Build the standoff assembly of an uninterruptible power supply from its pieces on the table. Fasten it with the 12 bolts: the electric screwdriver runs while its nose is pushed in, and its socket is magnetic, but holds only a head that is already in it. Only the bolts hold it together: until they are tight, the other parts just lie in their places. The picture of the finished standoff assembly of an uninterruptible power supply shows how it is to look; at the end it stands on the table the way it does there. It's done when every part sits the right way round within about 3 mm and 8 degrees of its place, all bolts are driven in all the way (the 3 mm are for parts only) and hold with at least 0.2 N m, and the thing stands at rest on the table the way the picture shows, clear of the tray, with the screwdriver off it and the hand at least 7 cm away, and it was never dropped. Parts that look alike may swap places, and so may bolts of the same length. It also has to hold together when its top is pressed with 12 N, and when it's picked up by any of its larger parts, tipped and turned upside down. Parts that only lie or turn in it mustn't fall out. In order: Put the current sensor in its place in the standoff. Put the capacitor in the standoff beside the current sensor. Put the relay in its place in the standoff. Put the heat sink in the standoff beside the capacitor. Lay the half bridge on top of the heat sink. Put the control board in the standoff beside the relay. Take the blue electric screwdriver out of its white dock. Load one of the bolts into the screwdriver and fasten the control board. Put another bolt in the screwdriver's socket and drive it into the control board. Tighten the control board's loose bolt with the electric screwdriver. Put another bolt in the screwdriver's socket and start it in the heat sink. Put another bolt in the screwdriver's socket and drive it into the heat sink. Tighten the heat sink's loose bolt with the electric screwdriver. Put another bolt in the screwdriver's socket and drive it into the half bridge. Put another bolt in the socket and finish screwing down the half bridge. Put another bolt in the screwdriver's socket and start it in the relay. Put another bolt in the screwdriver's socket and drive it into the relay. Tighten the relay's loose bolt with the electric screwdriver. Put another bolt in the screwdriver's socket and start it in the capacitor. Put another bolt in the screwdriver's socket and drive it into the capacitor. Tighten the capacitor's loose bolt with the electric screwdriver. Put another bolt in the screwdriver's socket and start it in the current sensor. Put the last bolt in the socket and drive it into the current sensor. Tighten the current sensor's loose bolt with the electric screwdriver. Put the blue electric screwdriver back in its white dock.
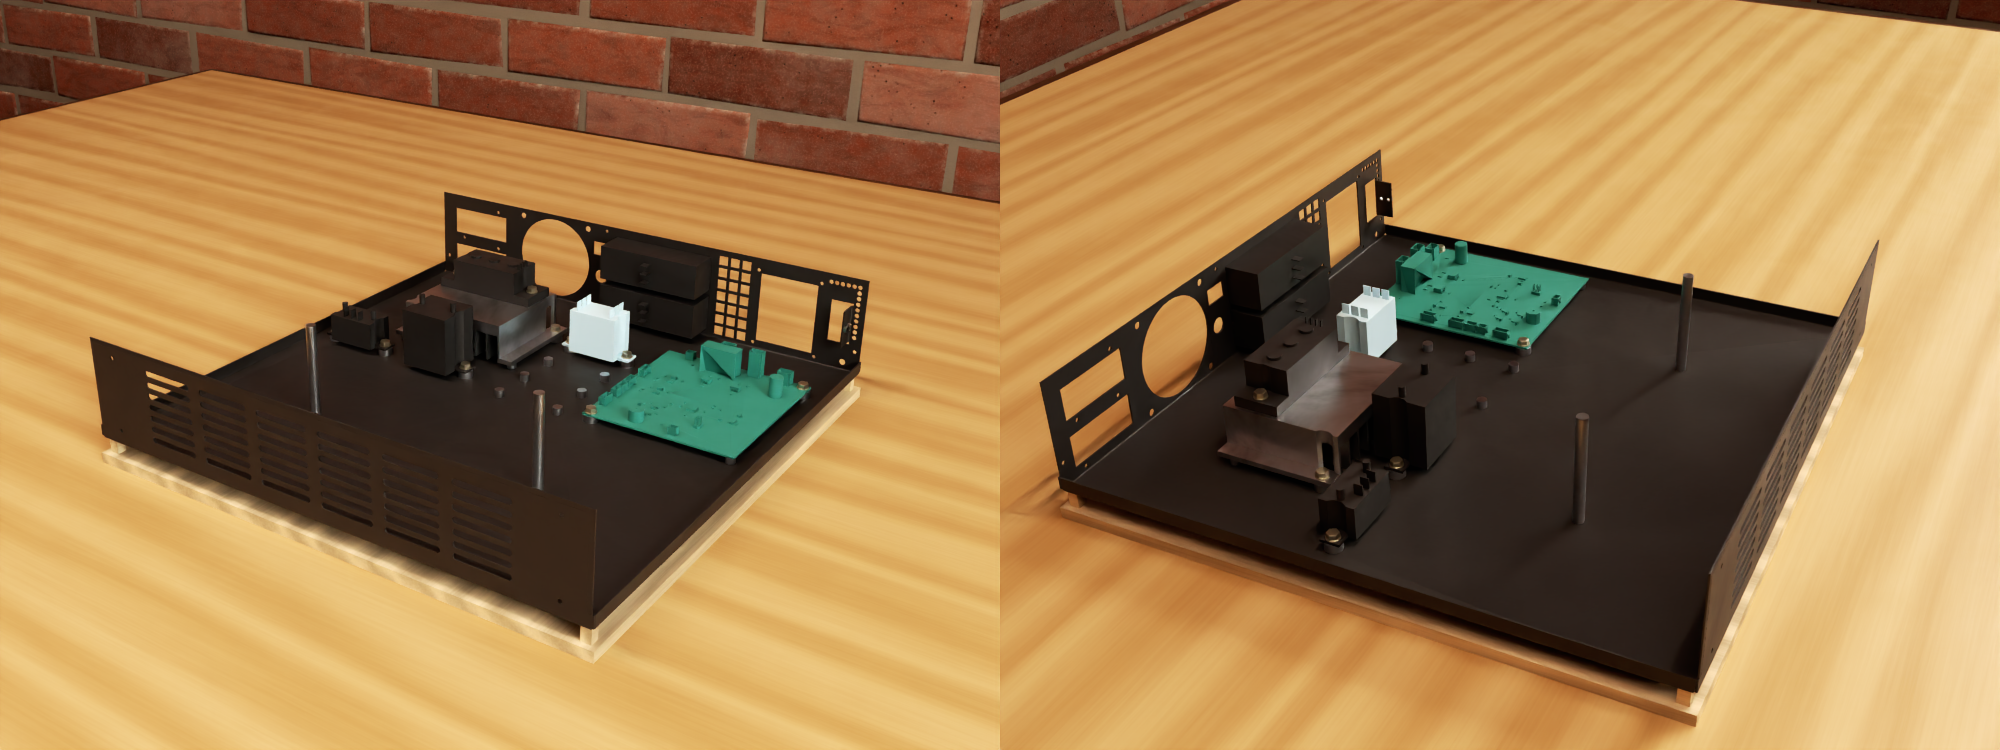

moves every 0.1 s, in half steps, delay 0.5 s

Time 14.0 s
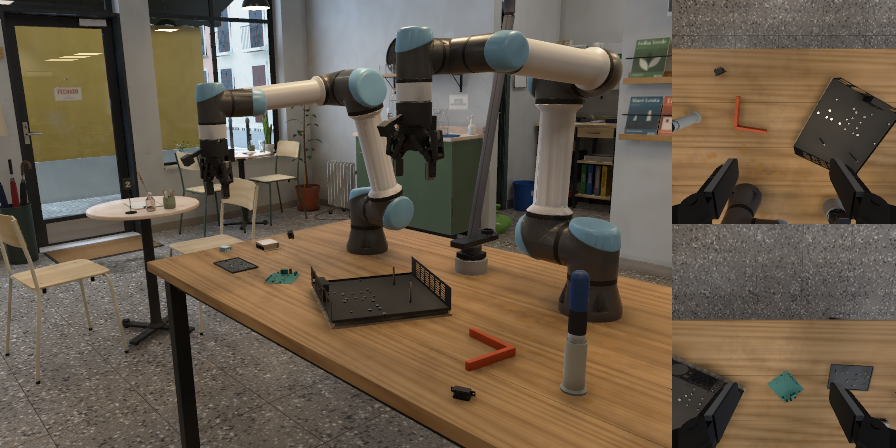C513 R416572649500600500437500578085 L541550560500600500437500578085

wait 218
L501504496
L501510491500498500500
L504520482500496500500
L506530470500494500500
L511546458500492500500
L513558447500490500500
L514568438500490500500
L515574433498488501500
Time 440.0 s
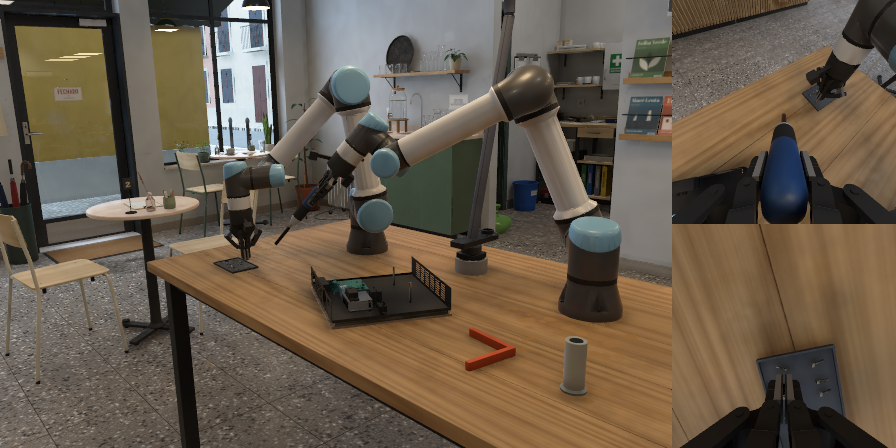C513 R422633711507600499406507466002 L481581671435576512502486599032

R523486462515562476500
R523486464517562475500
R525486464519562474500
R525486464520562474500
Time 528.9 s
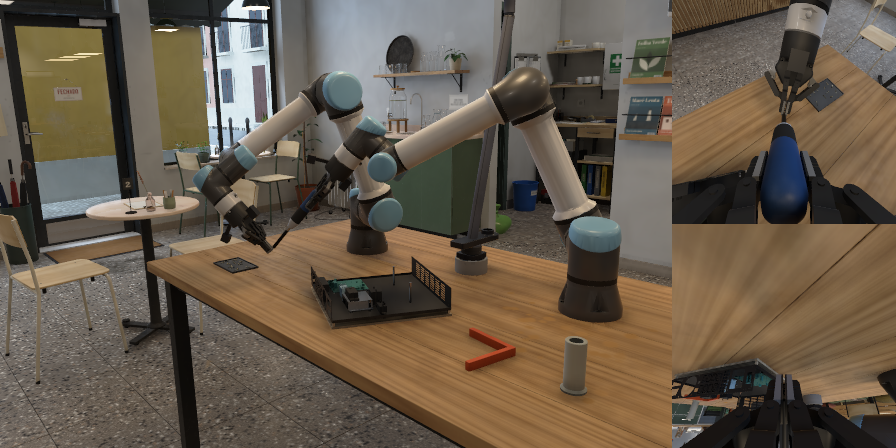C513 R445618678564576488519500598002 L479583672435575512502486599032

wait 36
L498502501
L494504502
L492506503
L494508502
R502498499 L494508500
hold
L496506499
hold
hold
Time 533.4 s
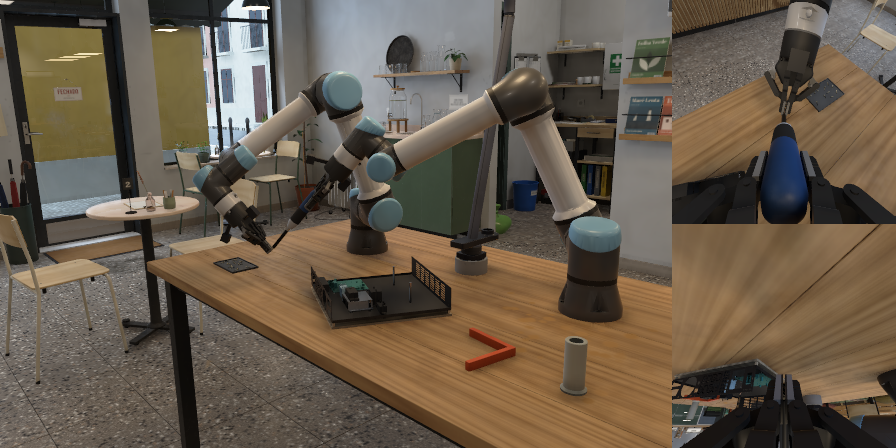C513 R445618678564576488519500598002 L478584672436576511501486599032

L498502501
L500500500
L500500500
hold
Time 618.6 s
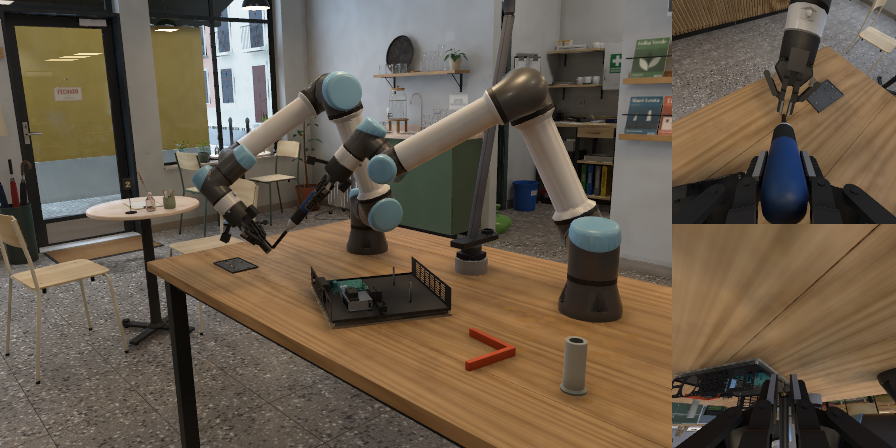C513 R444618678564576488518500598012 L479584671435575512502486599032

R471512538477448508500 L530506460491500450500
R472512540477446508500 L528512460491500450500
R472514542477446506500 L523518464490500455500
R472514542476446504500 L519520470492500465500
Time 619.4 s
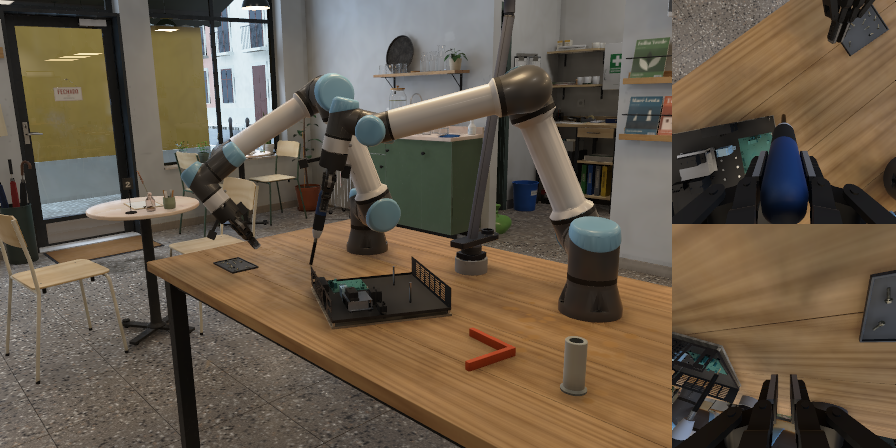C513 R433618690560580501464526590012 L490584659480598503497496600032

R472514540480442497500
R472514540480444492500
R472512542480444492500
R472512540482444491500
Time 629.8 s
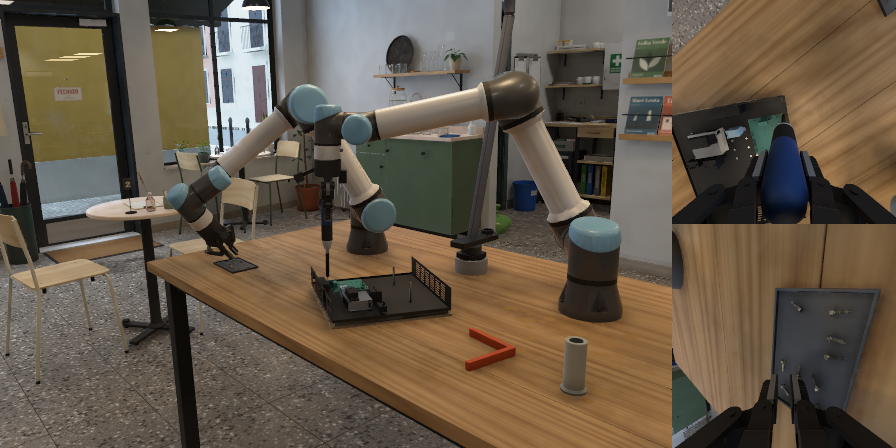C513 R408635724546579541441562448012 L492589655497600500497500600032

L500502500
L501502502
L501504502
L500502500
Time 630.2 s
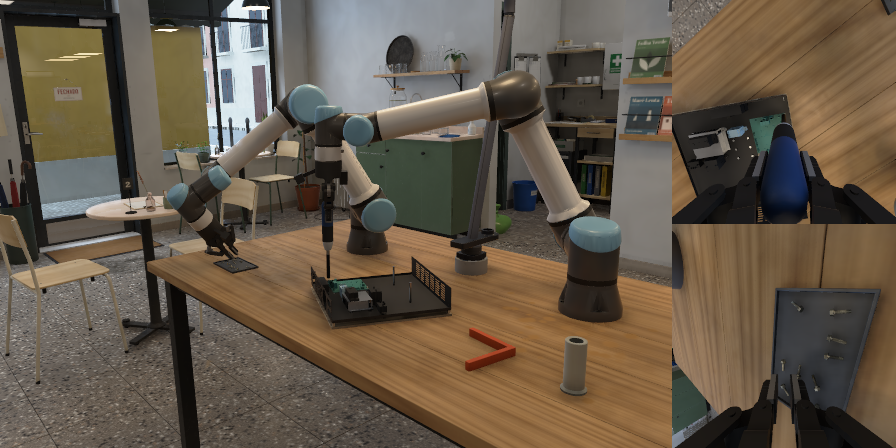C513 R408635724546579541441562448012 L492590654497600500497500600032

L500502500
L500502500
L500502500
L500502500
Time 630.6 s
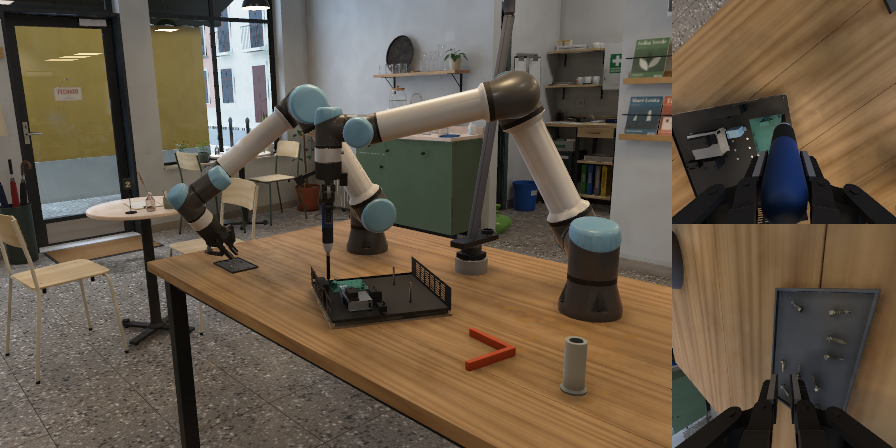C513 R408635724545579541441562448012 L492591654497600500497500600032

L500502500
L500498500
hold
hold
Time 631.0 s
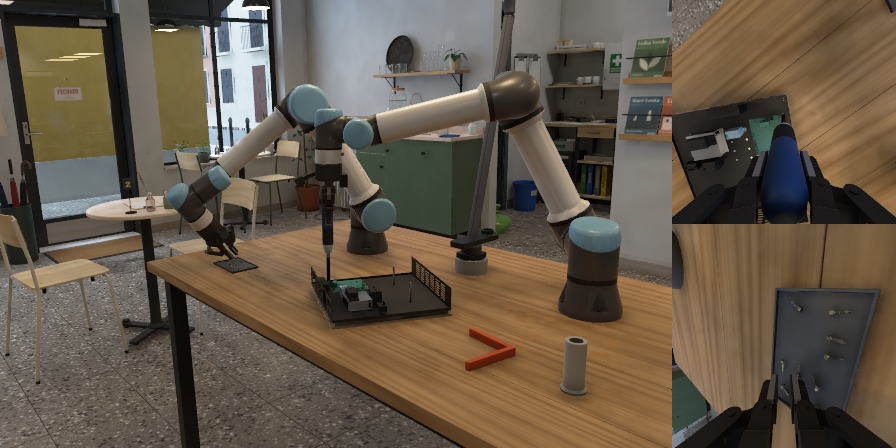C513 R408635724546579541441562448012 L492592654497600500497500600032

hold
hold
hold
hold
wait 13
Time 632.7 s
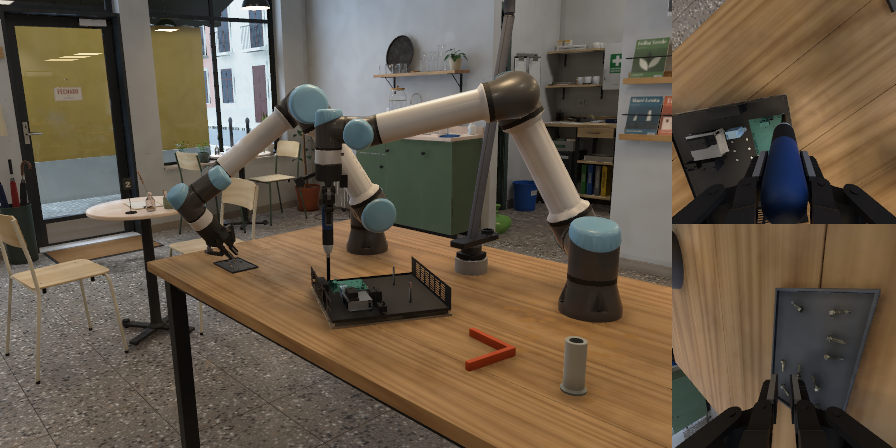C513 R408635724546579541441562448012 L492592654497600500497500600032

hold
hold
hold
hold
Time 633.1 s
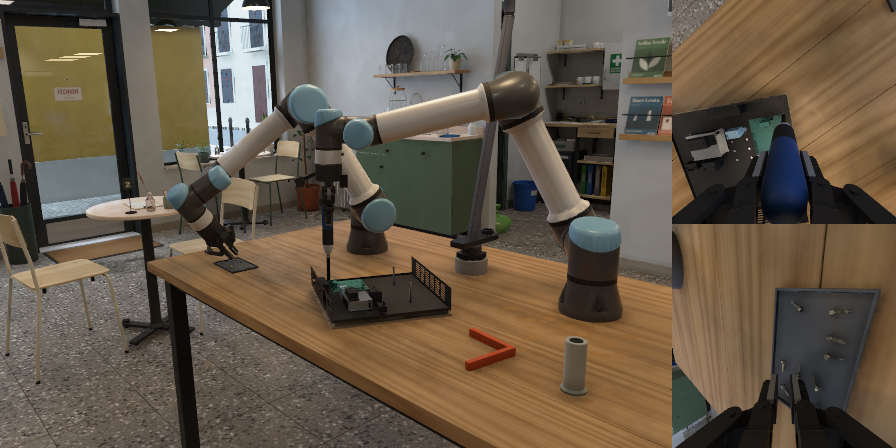C513 R408635724546579541441562448012 L492592654497600500497500600032

hold
hold
hold
hold
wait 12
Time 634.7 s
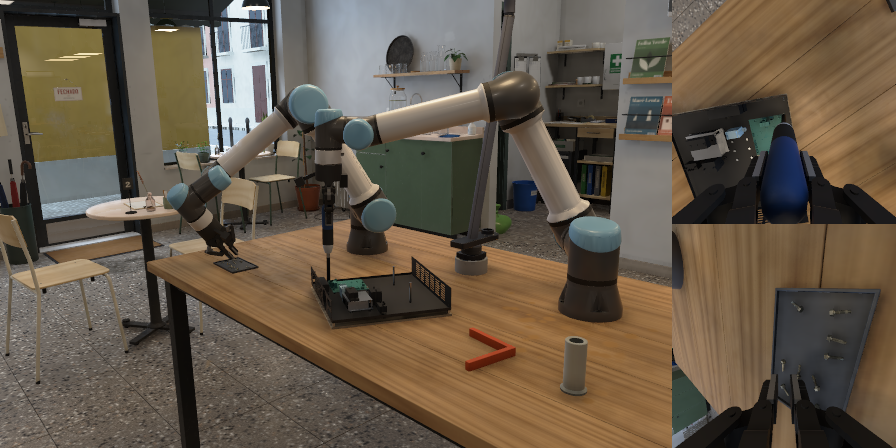C513 R408635724546579541441562448012 L492592654497600500497500600032

hold
hold
hold
hold
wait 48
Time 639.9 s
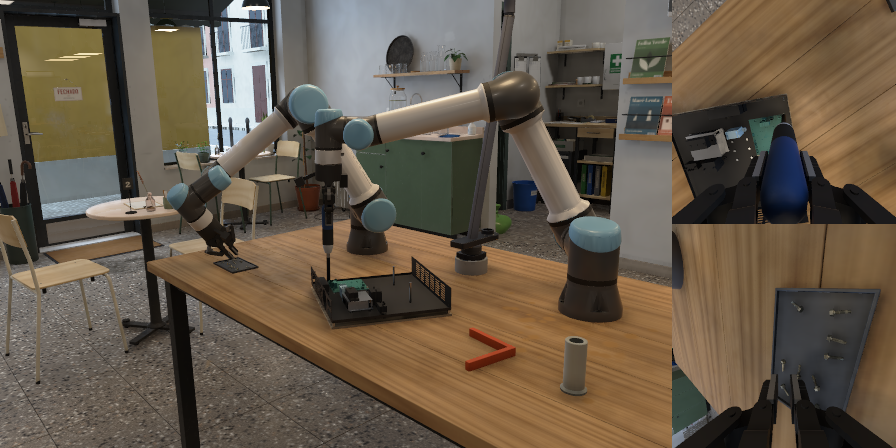C513 R408635724546579541441562448012 L492592654497600500497500600032

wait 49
L500502500
L500506500
L500510500
L500510500
L500508500
L500508500
hold
L500508500
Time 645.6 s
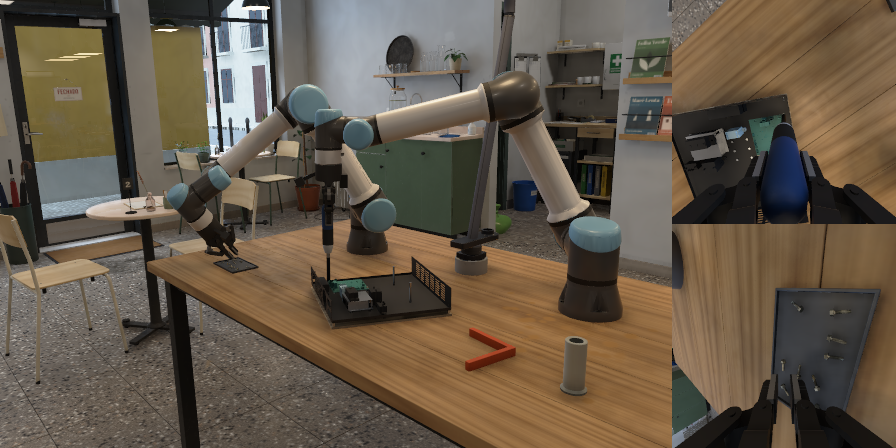C513 R408635724545579541441562448012 L492592654497600500497500600032

hold
L500508500
hold
L500508500
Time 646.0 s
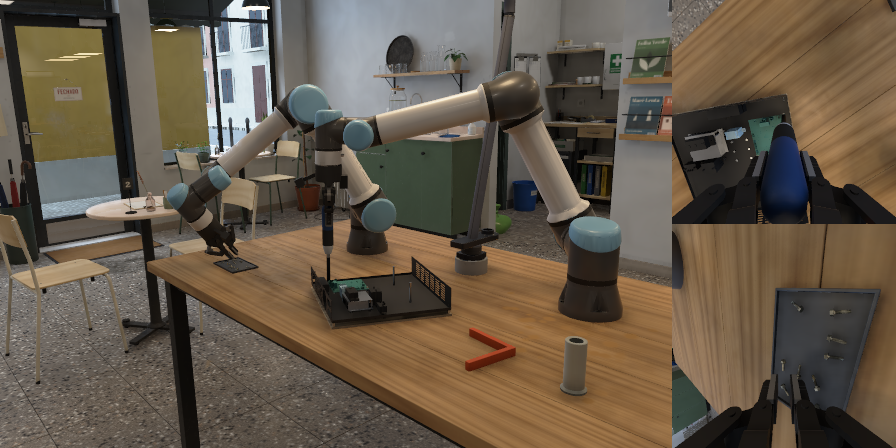C513 R408635724545579541441562448012 L492593654497600500497500600032

hold
L500508500
hold
L500510500
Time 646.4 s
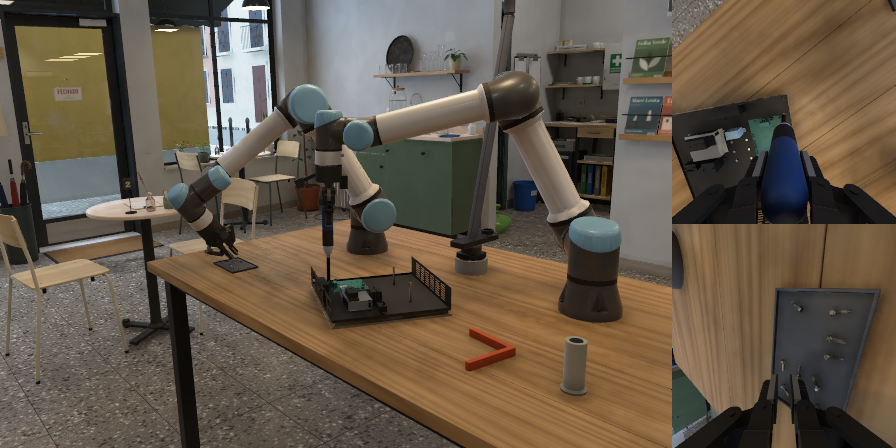C513 R408635724545579541441562448012 L492593654497600500497500600032

hold
hold
hold
hold
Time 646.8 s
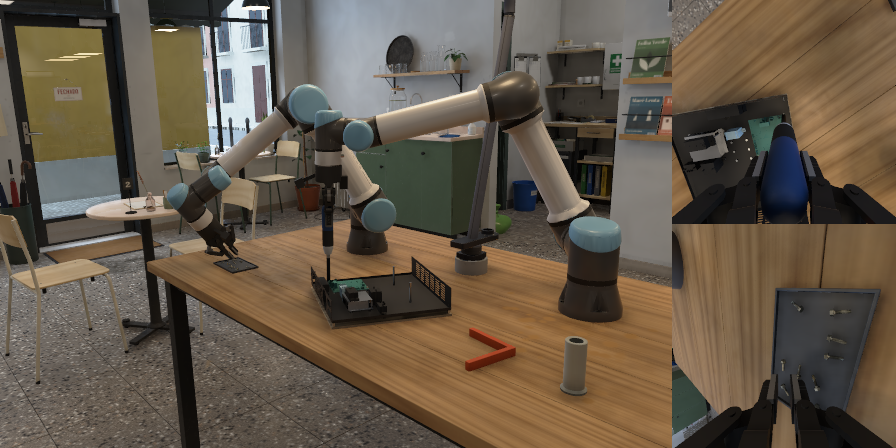C513 R408635724545579541441562448012 L492593654497600500497500600032

hold
hold
hold
hold
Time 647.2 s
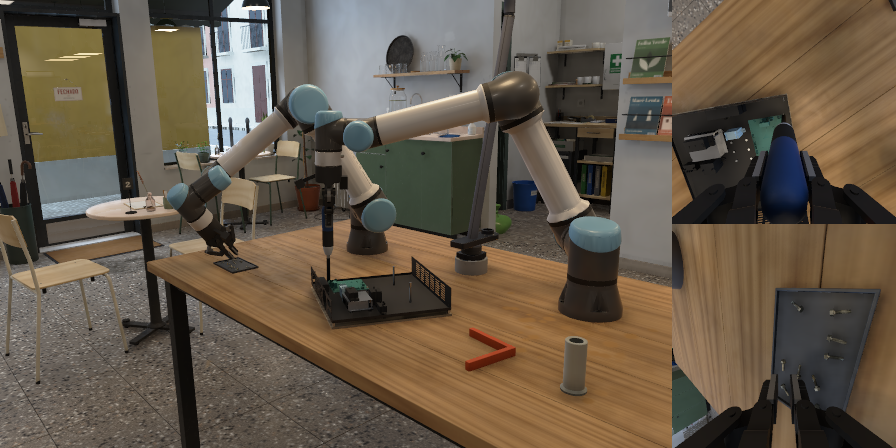C513 R408635724545579541441562448012 L492593654497600500497500600032

hold
hold
hold
hold
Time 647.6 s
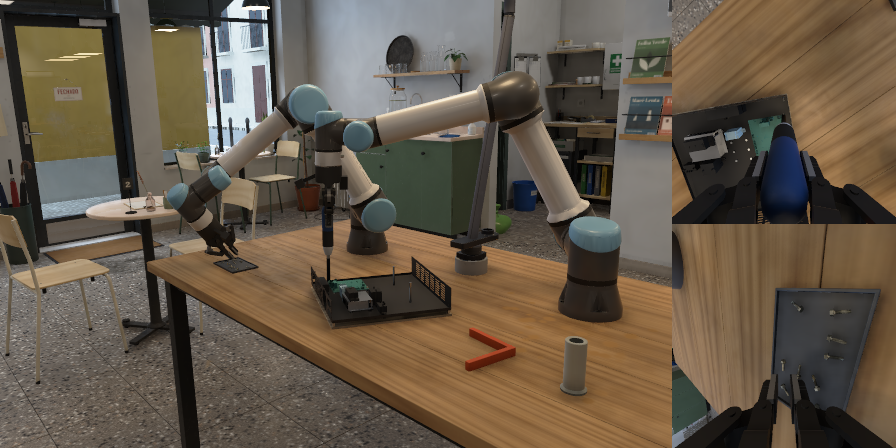C513 R408635724545579541441562448012 L492594654497600500497500600032

hold
hold
hold
hold
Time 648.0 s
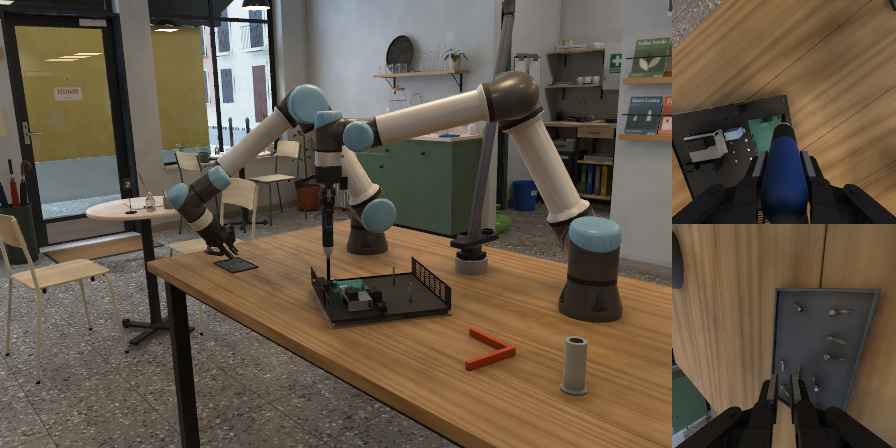C513 R408635724545579541441562448012 L492594654497600500497500600032

hold
hold
hold
hold
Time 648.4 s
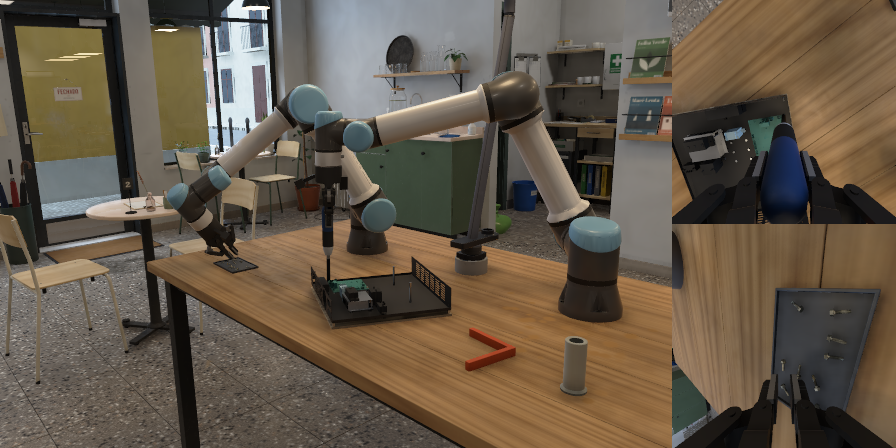C513 R408635724545579541441562448012 L492594654497600500497500600032

hold
hold
hold
hold
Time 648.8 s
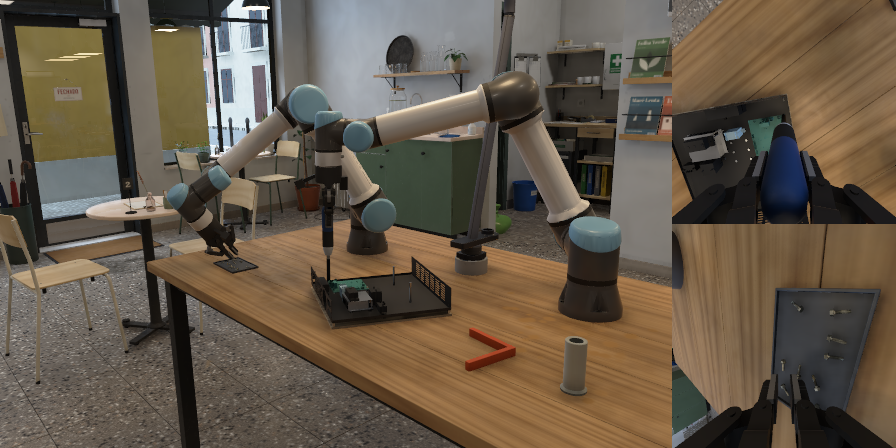C513 R408635724545579541441562448012 L492594654497600500497500600032

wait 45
L500508500
hold
hold
hold
hold
L500508500
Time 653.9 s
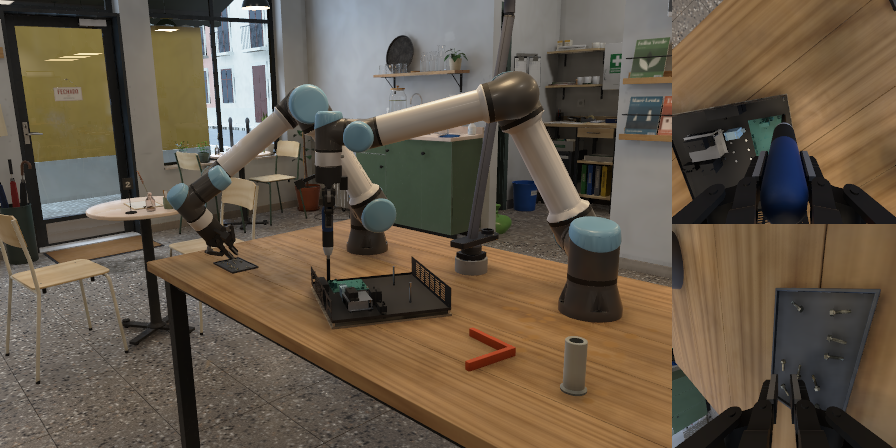C513 R408635724545579541441562448012 L492594654497600500497500600032

hold
L500508500
hold
hold
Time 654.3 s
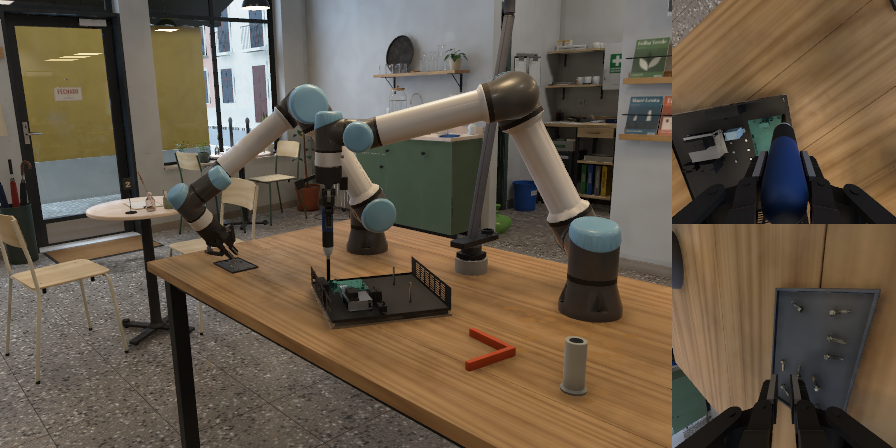C513 R408635724545579541441562448012 L492594654497600500497500600032

hold
hold
hold
hold
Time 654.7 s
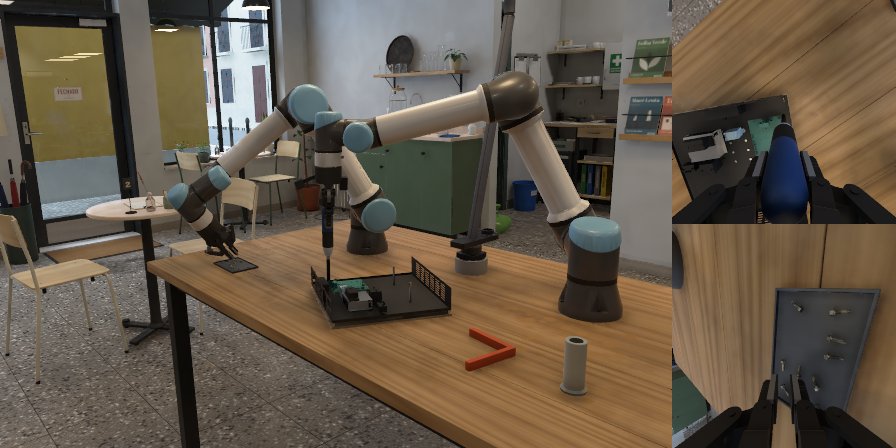C513 R408635724545579541441562448012 L492594654497600500497500600032

hold
hold
hold
hold
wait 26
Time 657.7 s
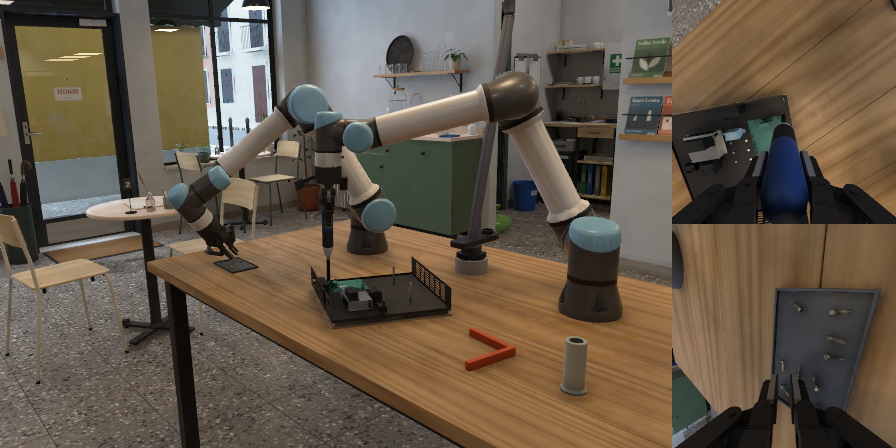C513 R408635724545579541441562448012 L492594654497600500497500600032

hold
hold
hold
hold
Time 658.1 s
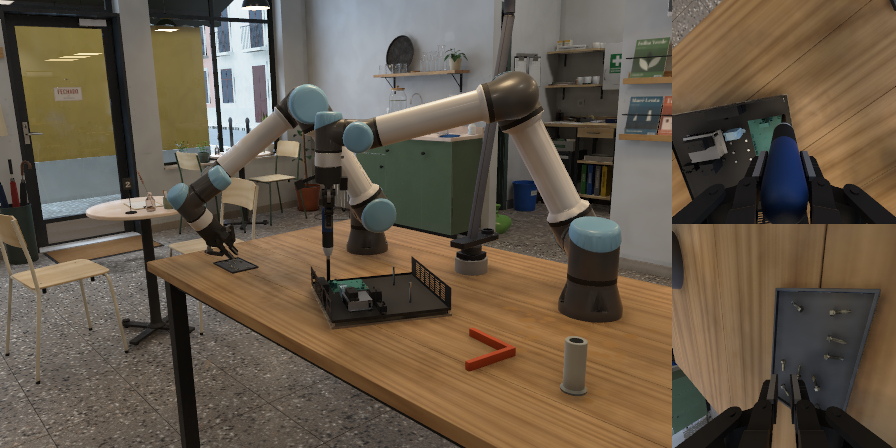C513 R408635724545579541441562448012 L492594654497600500497500600032

hold
hold
hold
hold
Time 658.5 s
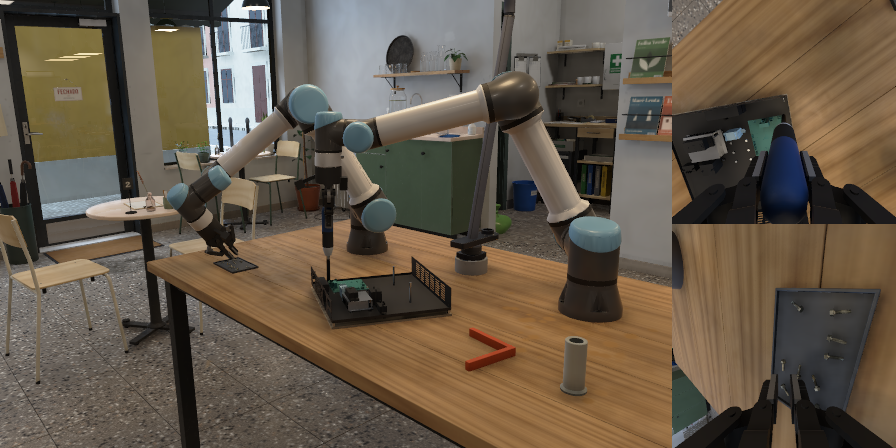C513 R408635724545579541441562448012 L492594654497600500497500600032

hold
hold
hold
hold
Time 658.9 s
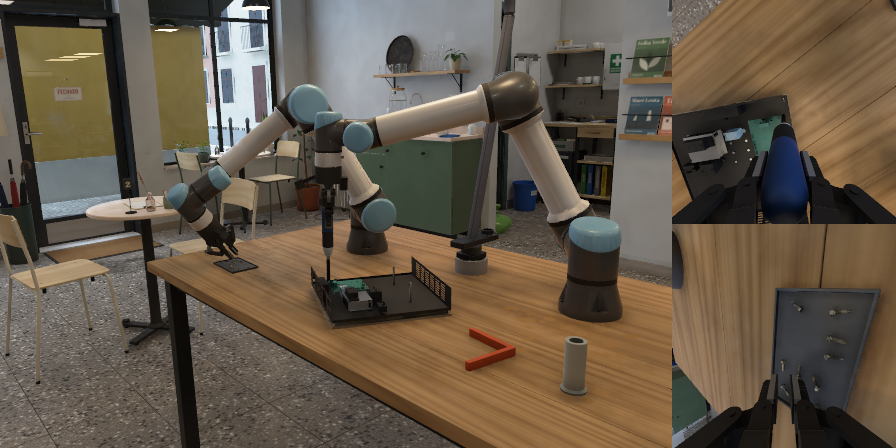C513 R408635724545579541441562448012 L492594654497600500497500600032

hold
hold
hold
hold
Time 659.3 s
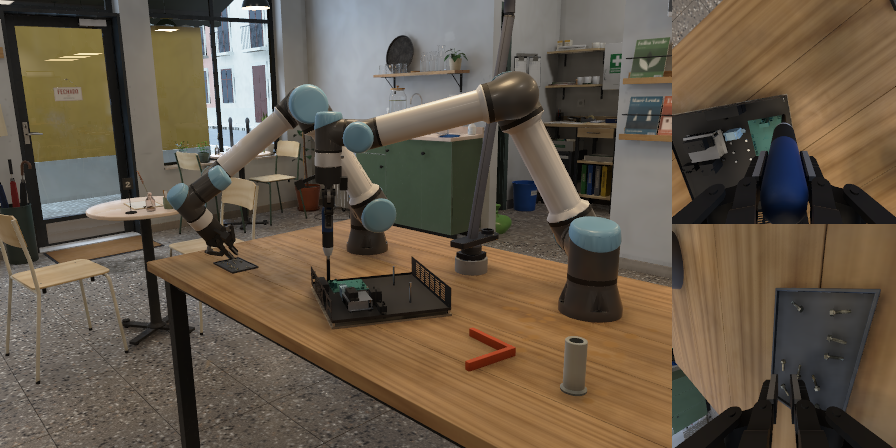C513 R408635724545579541441562448012 L492594654497600500497500600032

hold
hold
hold
hold
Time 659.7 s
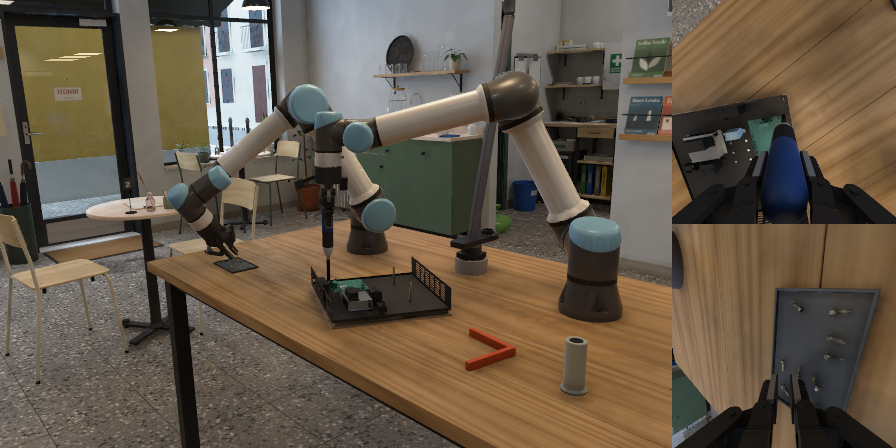C513 R408635724545579541441562448012 L492594654497600500497500600032

hold
hold
hold
hold
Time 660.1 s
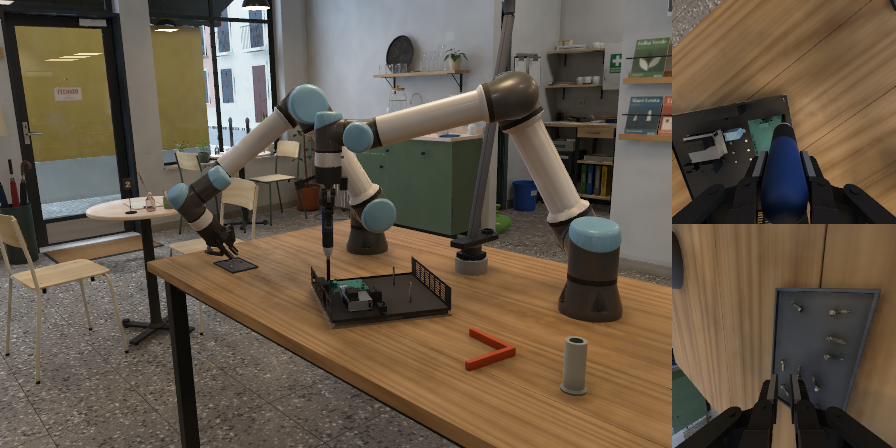C513 R408635724545579541441562448012 L492594654497600500497500600032

hold
hold
hold
hold
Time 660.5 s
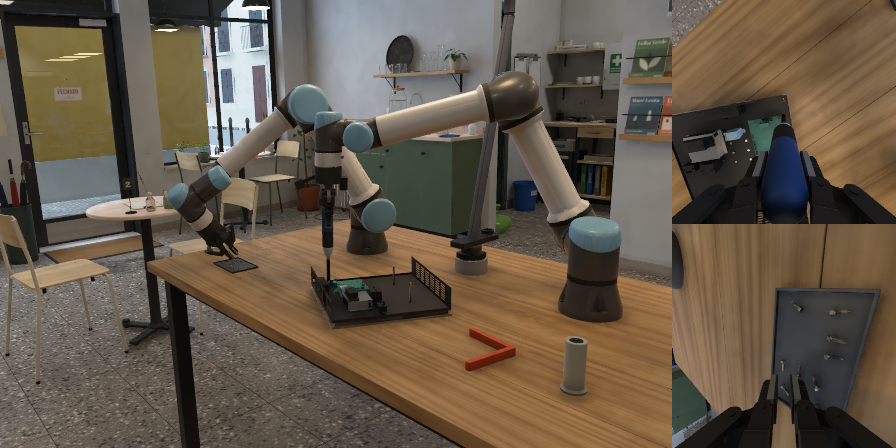C513 R408635724545579541441562448012 L492594654497600500497500600032

hold
hold
hold
hold
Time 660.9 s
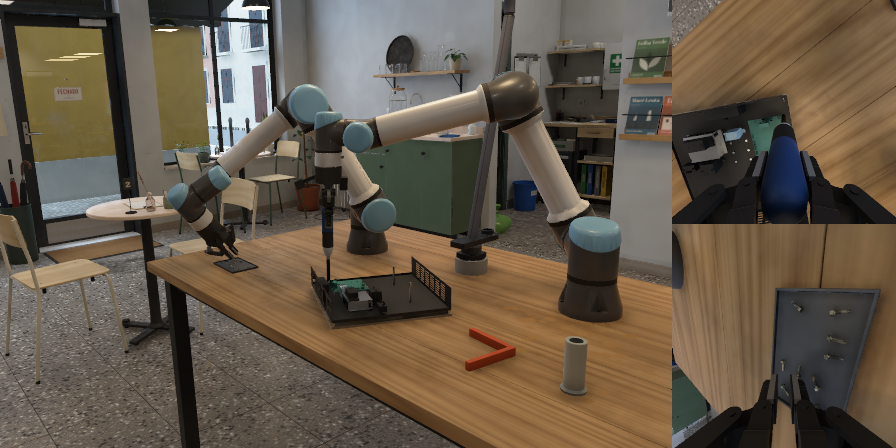C513 R408635724545579541441562448012 L492594654497600500497500600032

hold
hold
hold
hold
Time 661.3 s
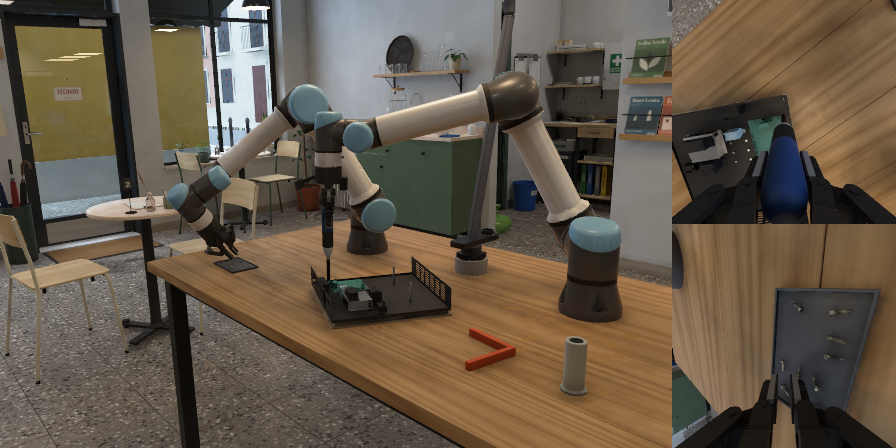C513 R408635724545579541441562448012 L492594654497600500497500600032

hold
hold
hold
hold
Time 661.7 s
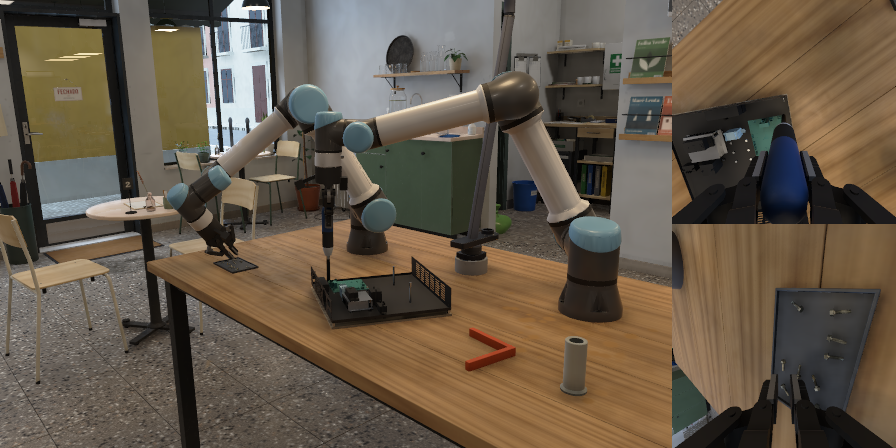C513 R408635724545579541441562448012 L492594654497600500497500600032

hold
hold
hold
hold
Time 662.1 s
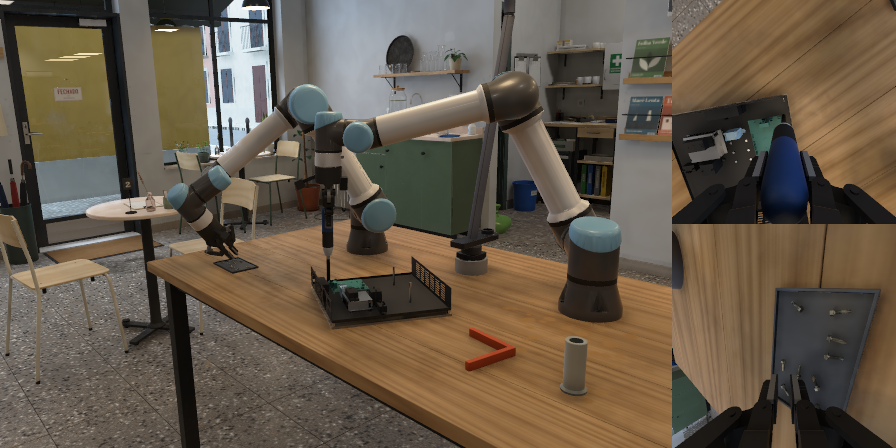C513 R408635724545579541441562448012 L492594654497600500497500600032

hold
hold
hold
hold
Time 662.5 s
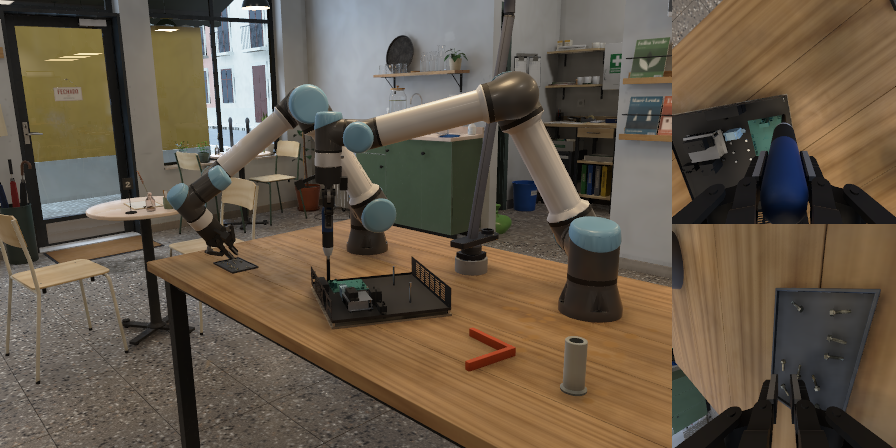C513 R408635724545579541441562448012 L492594654497600500497500600032

hold
hold
hold
hold
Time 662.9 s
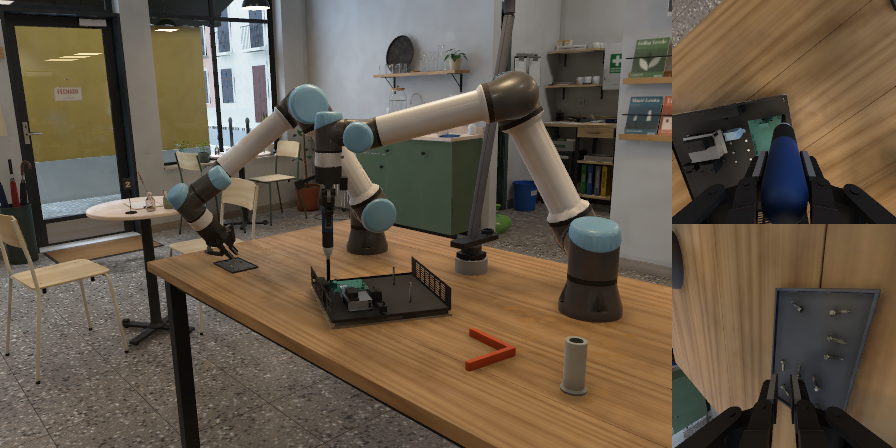C513 R408635724545579541441562448012 L492594654497600500497500600032

hold
hold
hold
hold
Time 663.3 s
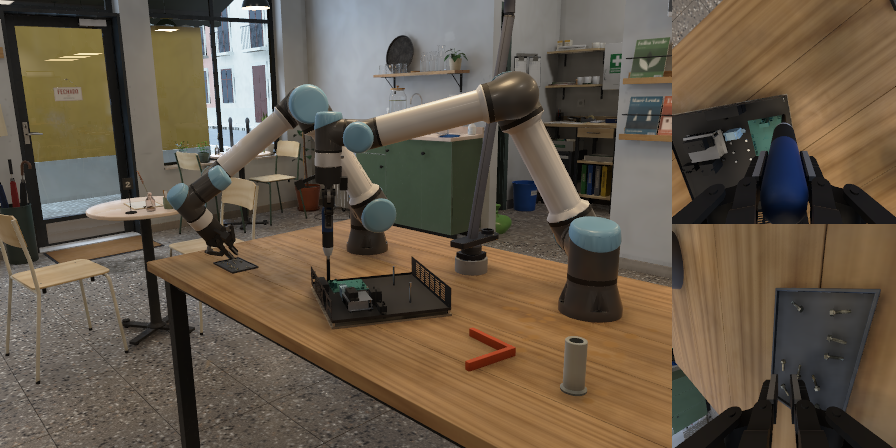C513 R408635724545579541441562448012 L492594654497600500497500600032

hold
hold
hold
hold
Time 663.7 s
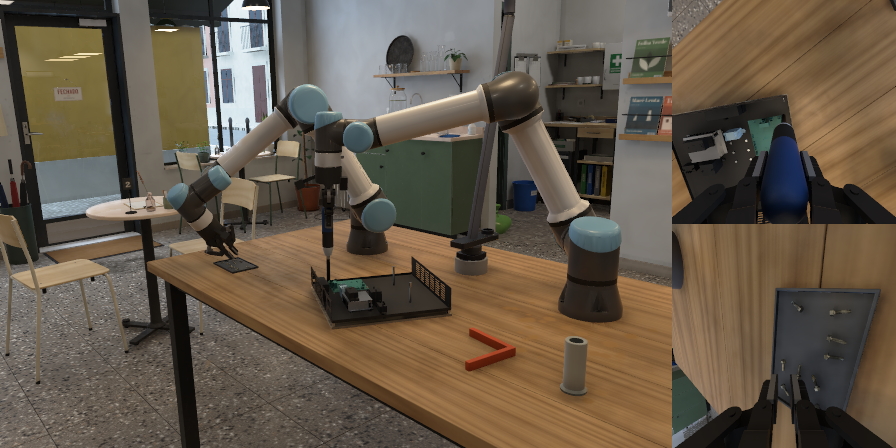C513 R408635724545579541441562448012 L492594654497600500497500600032

hold
hold
hold
hold
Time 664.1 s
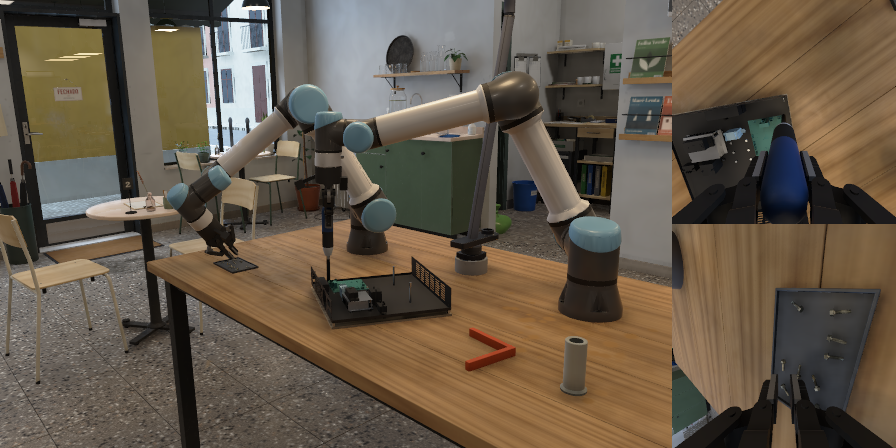C513 R408635724545579541441562448012 L492594654497600500497500600032

hold
hold
hold
hold
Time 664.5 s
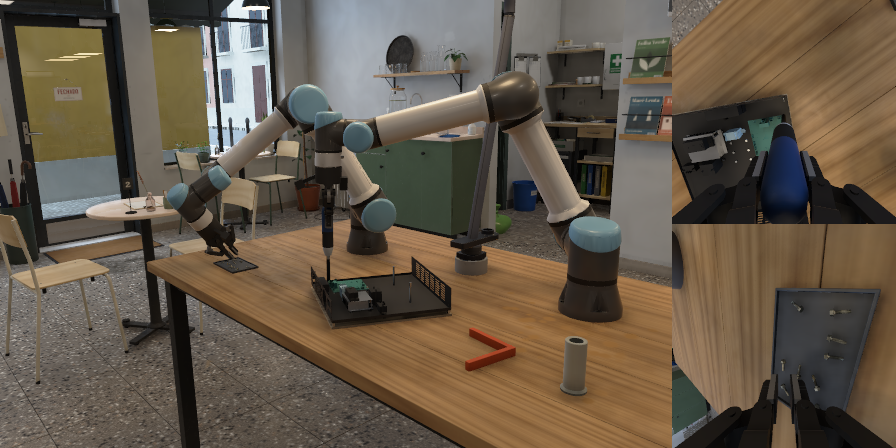C513 R408635724545579541441562448012 L492594654497600500497500600032

hold
hold
hold
hold
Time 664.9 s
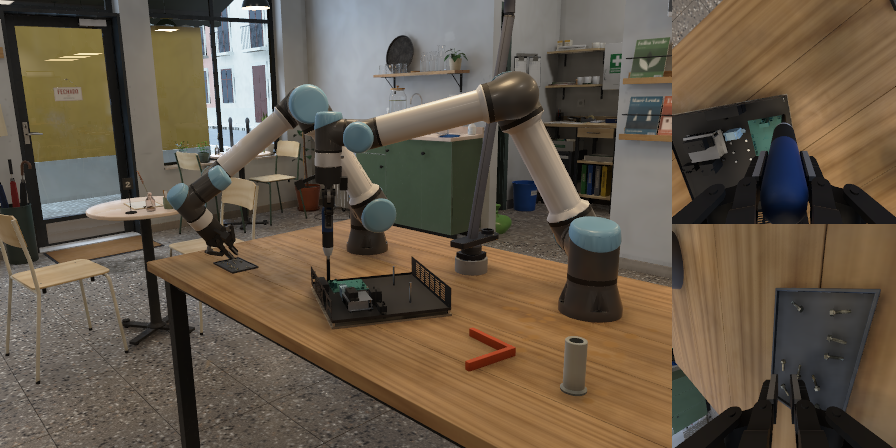C513 R408635724545579541441562448012 L492594654497600500497500600032

hold
hold
hold
hold
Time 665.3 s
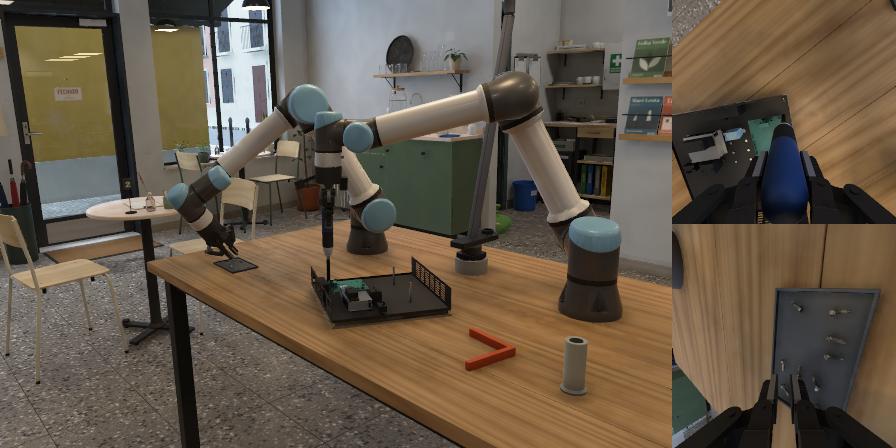C513 R408635724545579541441562448012 L492594654497600500497500600032

hold
hold
hold
hold
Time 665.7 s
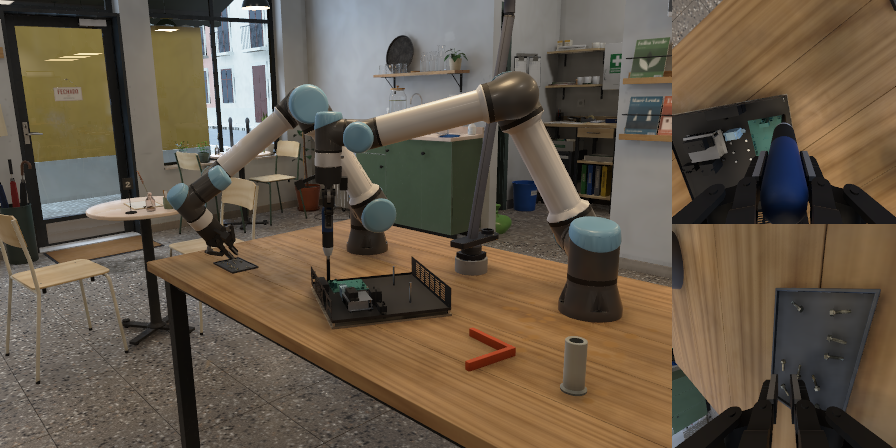C513 R408635724545579541441562448012 L492594654497600500497500600032

hold
hold
hold
hold
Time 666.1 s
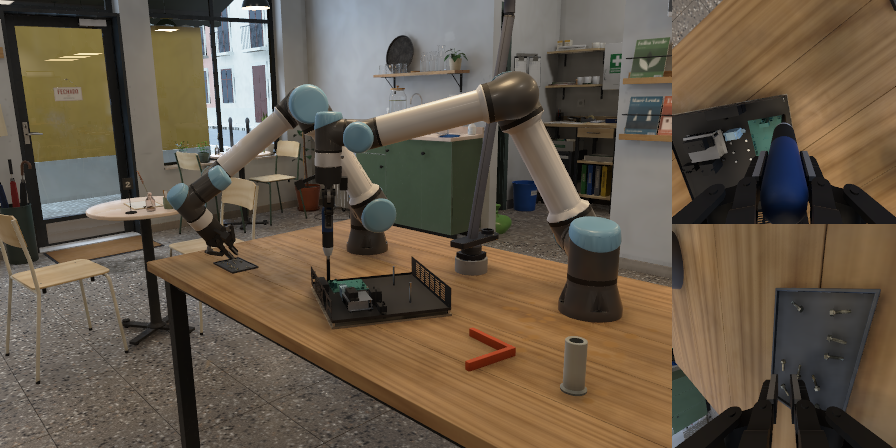C513 R408635724545579541441562448012 L492594654497600500497500600032

hold
hold
hold
hold
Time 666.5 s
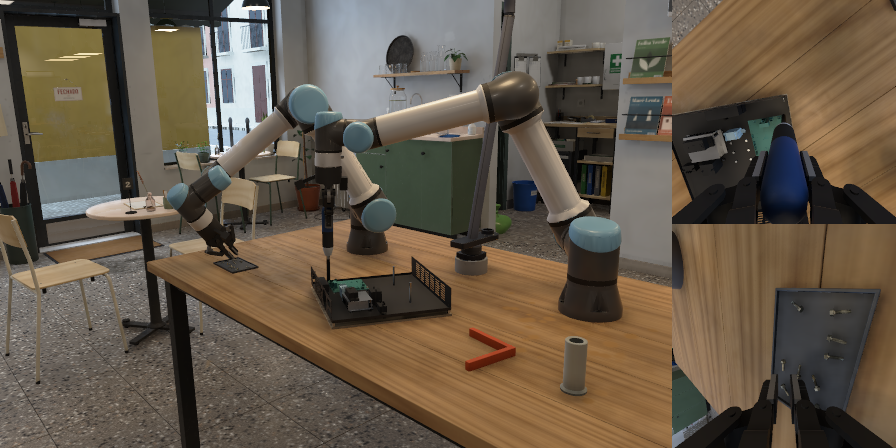C513 R408635724545579541441562448012 L492594654497600500497500600032

hold
hold
hold
hold
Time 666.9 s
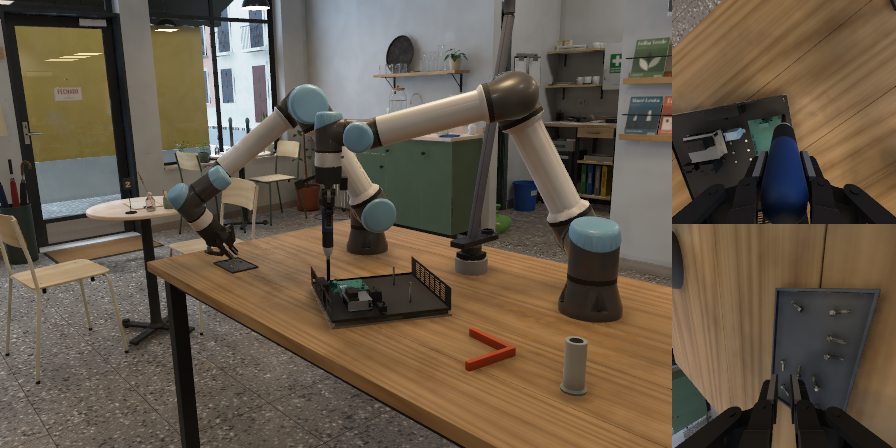C513 R408635724545579541441562448012 L492594654497600500497500600032

hold
hold
hold
hold
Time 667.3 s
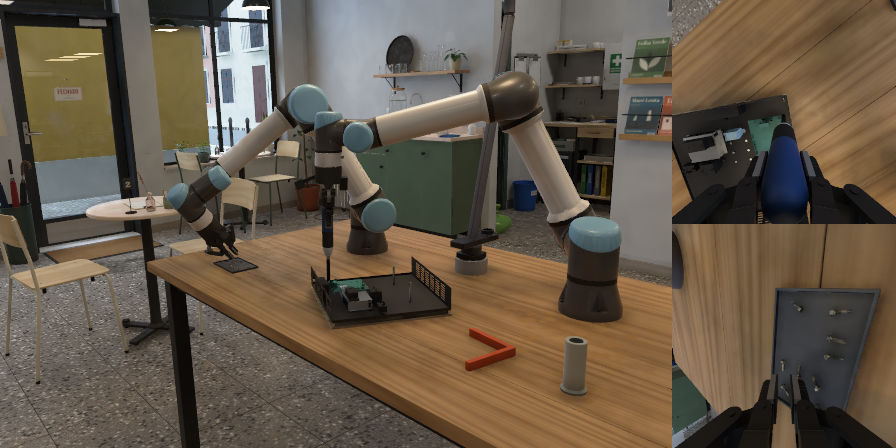C513 R408635724545579541441562448012 L492594654497600500497500600032

hold
hold
hold
hold
